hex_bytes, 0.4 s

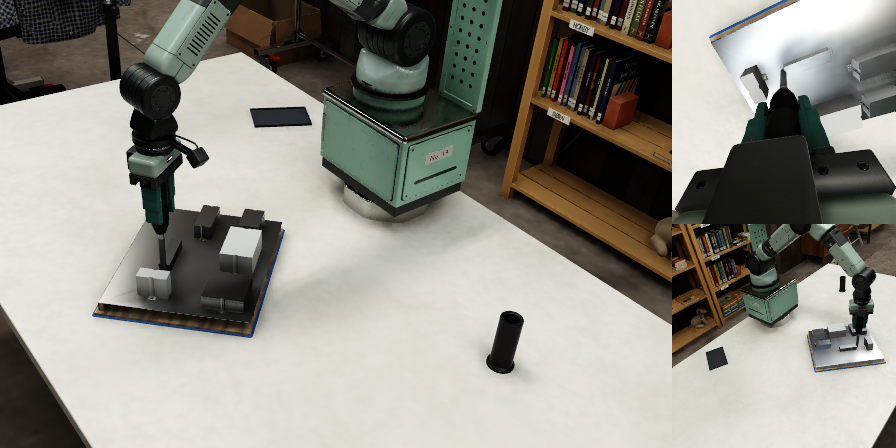R -251 760 1112, 1 100 -1, 30 0 96, 33. Camera 1687, 4 57 82, 100 -7 0

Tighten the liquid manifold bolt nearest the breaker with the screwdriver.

8127FF81F7F6804595FFC
